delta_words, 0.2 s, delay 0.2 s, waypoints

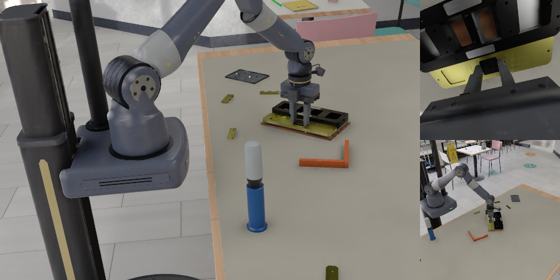R 221 730 1571, 0 100 0, 79 0 -61, 33. Base. Camera 763, -4 44 90, 100 8 0

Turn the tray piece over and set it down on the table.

R down 1 tipaway 0 open 9 B501500500
